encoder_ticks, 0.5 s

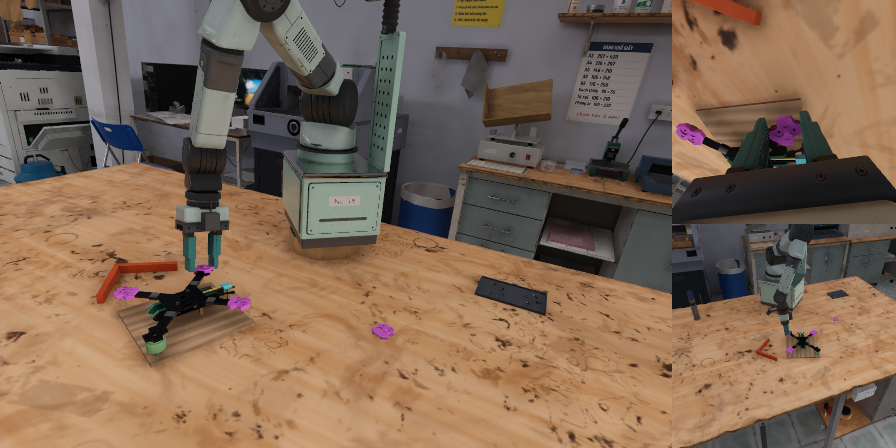R joints -50 51 -25 131 -70 -28 -9, 318 175 819, 7 20 -98, -90 -42 -15, 40. Camera 286 953 1220, -29 -88 -37, -96 29 7
1475,2631,1760,3536,1246,1724,1942,40

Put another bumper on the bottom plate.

1405,2649,1738,3454,850,1791,2395,31
